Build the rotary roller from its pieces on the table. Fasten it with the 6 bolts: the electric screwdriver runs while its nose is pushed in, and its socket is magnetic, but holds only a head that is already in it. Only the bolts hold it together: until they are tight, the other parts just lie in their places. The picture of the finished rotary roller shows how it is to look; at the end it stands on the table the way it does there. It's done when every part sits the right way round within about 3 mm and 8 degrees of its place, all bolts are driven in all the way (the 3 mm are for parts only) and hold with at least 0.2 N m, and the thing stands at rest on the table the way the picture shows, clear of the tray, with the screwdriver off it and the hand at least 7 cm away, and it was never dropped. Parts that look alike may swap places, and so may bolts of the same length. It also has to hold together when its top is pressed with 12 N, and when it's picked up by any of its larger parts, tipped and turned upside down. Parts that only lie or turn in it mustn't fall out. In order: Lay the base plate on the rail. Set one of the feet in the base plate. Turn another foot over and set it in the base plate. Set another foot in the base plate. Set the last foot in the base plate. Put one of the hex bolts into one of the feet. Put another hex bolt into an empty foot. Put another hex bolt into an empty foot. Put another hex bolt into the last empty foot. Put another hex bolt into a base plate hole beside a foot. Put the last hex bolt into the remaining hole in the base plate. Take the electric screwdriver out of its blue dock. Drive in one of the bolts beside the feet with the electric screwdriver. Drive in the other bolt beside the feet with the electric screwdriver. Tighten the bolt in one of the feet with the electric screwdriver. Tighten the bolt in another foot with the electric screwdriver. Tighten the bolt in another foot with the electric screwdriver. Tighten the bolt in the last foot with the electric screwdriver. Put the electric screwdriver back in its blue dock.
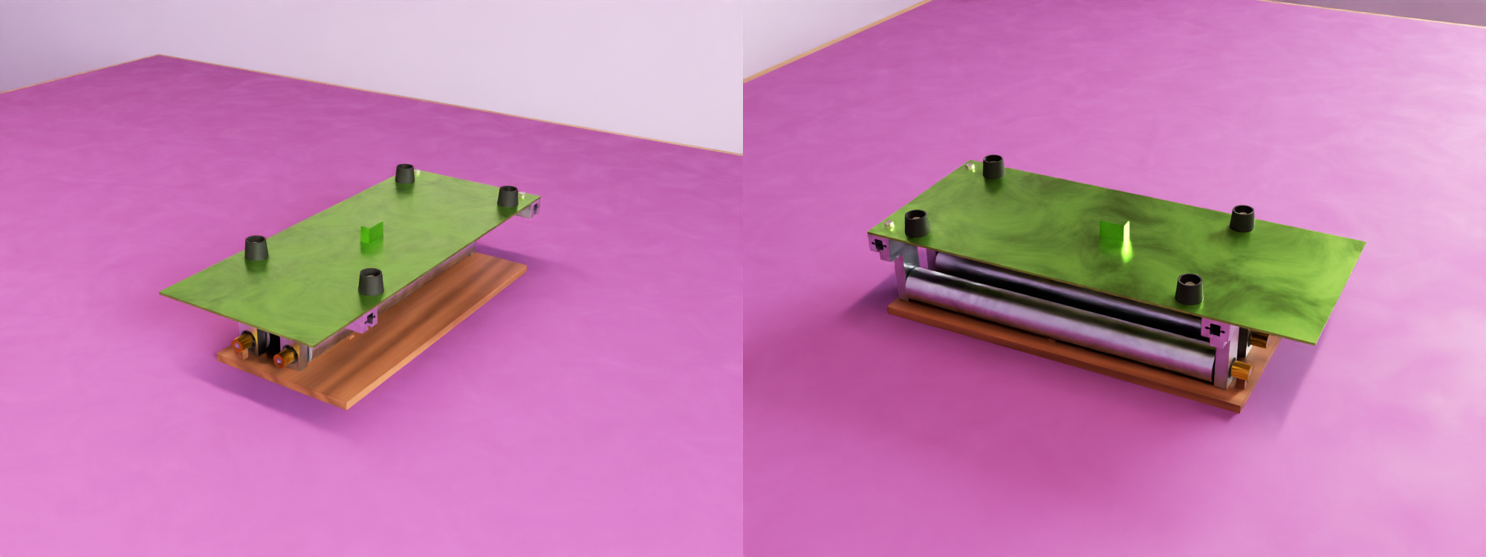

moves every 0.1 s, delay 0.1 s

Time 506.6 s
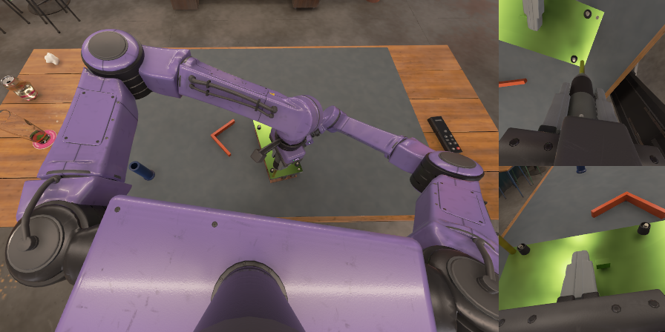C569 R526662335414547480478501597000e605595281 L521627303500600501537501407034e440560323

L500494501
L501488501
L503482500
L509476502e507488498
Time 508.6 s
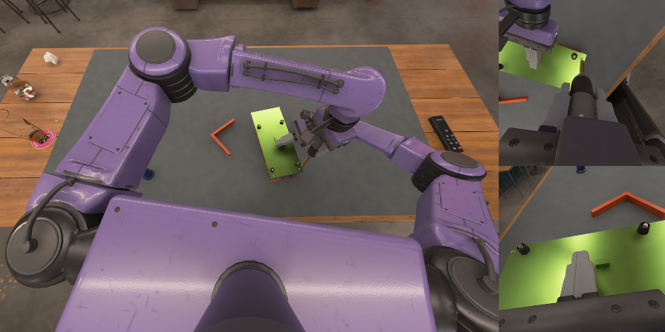C569 R526661335414547480478501597000e605595280 L546617309500600501537501407034e463557318

hold
hold
hold
hold
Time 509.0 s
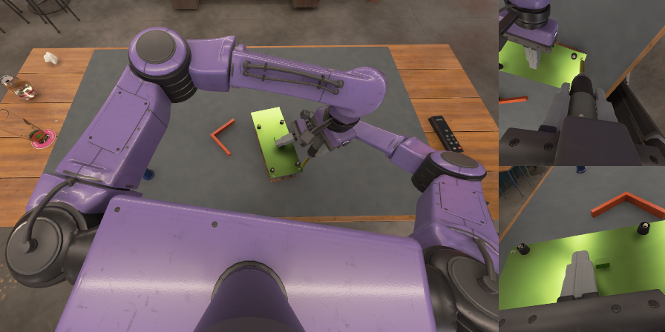C569 R526661335414547480478501597000e605595280 L546617309500600501537501407034e463557318

hold
hold
hold
hold
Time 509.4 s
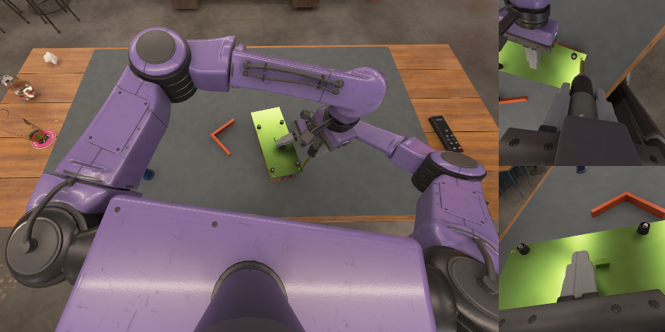C569 R526661335414547480478501597000e605595280 L546617309500600501537501407034e463557318

hold
hold
hold
hold
hold
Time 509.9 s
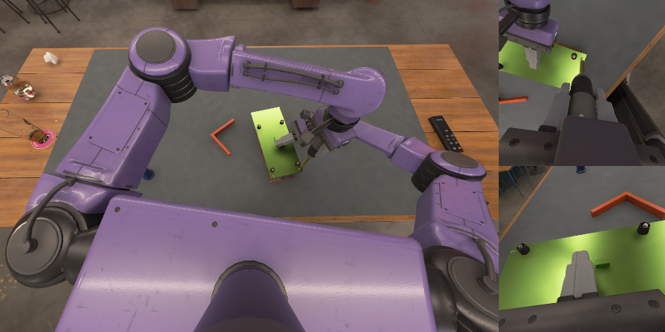C569 R526661335414547480478501597000e605595280 L546617309500600501537501407034e463557318

hold
hold
hold
hold
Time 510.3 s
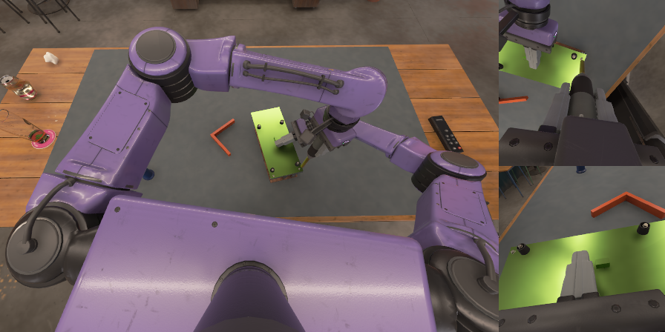C569 R526661335414547480478501597000e605595280 L546617309500600501537501407034e463557318

hold
hold
hold
hold
hold
